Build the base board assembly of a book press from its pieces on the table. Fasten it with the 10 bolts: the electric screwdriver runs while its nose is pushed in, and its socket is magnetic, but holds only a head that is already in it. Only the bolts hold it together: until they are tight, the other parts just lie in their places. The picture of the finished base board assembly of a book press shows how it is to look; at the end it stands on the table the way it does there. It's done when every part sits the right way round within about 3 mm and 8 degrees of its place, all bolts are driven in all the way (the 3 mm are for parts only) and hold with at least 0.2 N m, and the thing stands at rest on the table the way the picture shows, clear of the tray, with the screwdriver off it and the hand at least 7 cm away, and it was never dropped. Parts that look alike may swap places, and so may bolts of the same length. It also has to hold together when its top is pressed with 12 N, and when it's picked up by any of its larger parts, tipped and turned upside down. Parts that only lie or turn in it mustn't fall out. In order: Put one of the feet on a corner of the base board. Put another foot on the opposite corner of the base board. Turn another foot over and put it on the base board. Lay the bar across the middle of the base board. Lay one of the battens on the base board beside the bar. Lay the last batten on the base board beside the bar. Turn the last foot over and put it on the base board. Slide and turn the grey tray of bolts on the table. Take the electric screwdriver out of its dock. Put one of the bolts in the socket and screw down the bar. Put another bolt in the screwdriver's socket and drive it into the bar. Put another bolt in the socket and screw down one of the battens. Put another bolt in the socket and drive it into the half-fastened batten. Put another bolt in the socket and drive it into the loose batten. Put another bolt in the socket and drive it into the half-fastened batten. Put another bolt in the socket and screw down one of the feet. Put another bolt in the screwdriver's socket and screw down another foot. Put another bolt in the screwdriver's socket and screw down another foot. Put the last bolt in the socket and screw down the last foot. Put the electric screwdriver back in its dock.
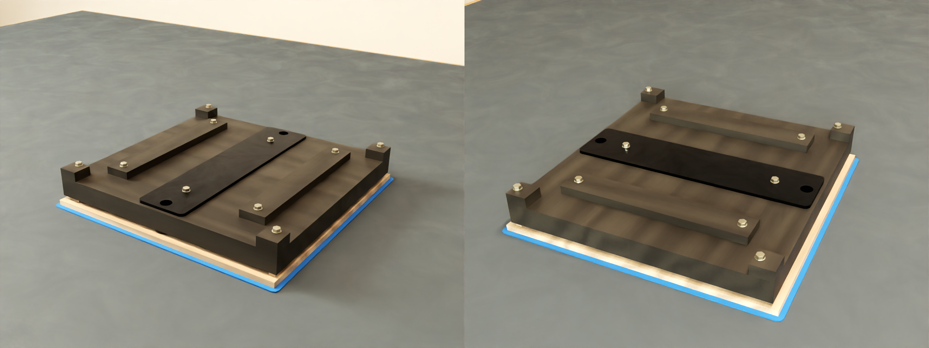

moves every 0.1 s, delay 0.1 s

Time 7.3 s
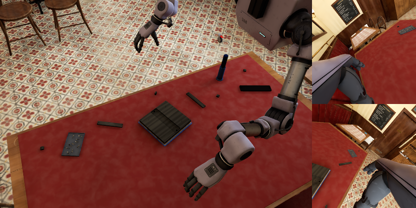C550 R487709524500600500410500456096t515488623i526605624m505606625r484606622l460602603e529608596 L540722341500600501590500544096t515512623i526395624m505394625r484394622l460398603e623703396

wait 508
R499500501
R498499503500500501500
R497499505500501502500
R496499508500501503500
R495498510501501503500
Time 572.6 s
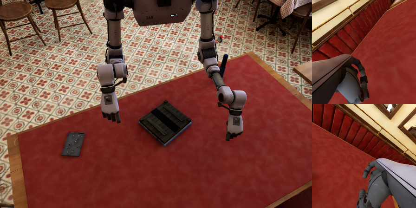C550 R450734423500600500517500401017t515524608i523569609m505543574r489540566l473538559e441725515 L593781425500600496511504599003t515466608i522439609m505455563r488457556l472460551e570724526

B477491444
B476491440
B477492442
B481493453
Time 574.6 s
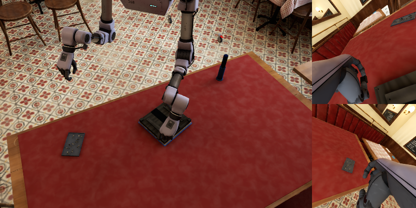C550 R383734492500600500467500406017t515524608i523569609m505543574r489540566l473538559e421725578 L510782424498600497558504582003t515466608i522439609m505455563r488457556l472460551e539724523

hold
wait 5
L500501500
L501507500
L502513501
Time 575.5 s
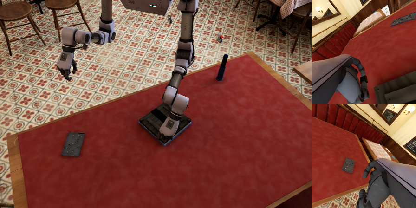C550 R383734492500600500467500406017t515524608i523569609m505543574r489540566l473538559e421725578 L510782424498600497558504582003t515466608i522439609m505455563r488457556l472460551e539724523

L502518501
L501519500
L500516500
L500512500
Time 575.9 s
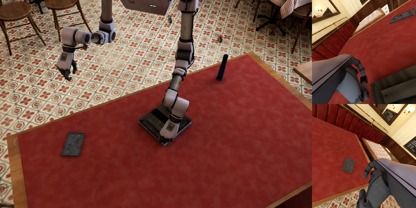C550 R383734492500600500467500406017t515524608i523569609m505543574r489540566l473538559e421725578 L511789425498600497558503582003t515466608i522439609m505455563r488457556l472460551e538723522

hold
hold
L500500500
hold
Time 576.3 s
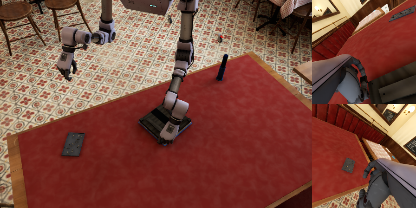C550 R383734492500600500467500406017t515524608i523569609m505543574r489540566l473538559e421725578 L511792425498600497558504582003t515466608i522439609m505455563r488457556l472460551e538723522

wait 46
Lt504488494
hold
Lt503488494
hold
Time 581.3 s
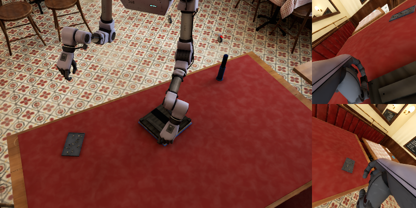C550 R383734492500600500467500406017t515524608i523569609m505543574r489540566l473538559e421725578 L511792425498600497558504582003t516466608i522439609m505455563r488457556l472460551e538723522

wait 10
Li499512494
hold
hold
hold
hold
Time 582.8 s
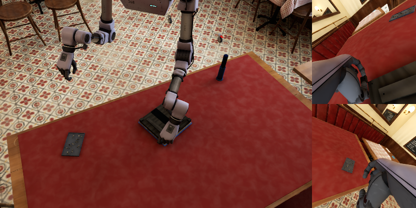C550 R383734492500600500467500406017t515524608i523569609m505543574r489540566l473538559e421725578 L511792425498600497558504582003t515466608i522439609m505455563r488457556l472460551e538723522

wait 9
L500501502t502488494
L500504505501499501500
L500506508
L500506508501499501500
L500505506
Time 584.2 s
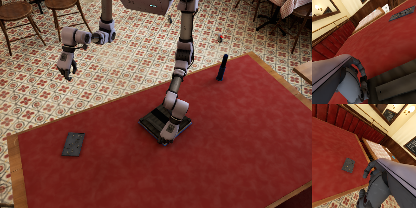C550 R383734492500600500467500406017t515524608i523569609m505543574r489540566l473538559e421725578 L511793427497600498557503582003t515466608i522439609m505455563r488457556l472460551e538724523

L500504502501500500500
L500503499
L500502498
L500502499
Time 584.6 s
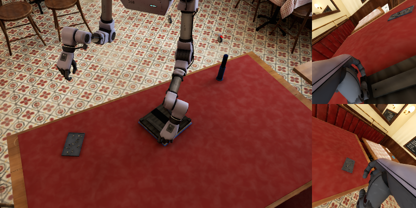C550 R383734492500600500467500406017t515524608i523569609m505543574r489540566l473538559e421725578 L511795428497600499557503582003t515466608i522439609m505455563r488457556l472460551e538724523

L500502499
L500502499
hold
Lt503488494i499512493
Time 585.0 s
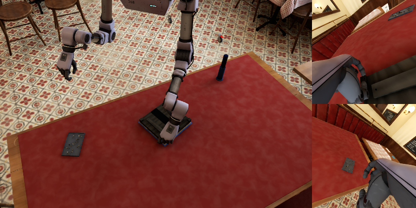C550 R383734492500600500467500406017t515524608i523569609m505543574r489540566l473538559e421725578 L511796427497600499556503582003t514466608i522440609m505455563r488457556l472460551e538724523

L500501500
hold
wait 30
Lt502493497i500507497
Lt500499500i500501500
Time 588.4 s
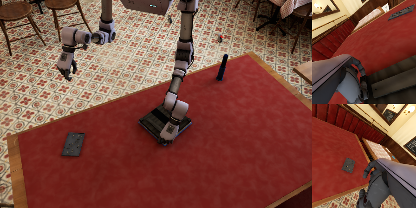C550 R383734492500600500467500406017t515524608i523569609m505543574r489540566l473538559e421725578 L511796428497600499556503582003t514466608i522440609m505455563r488457556l472460551e538724523

Lt500501500i500499500
hold
Lt500502500i500498500
Lt500502500i500498500
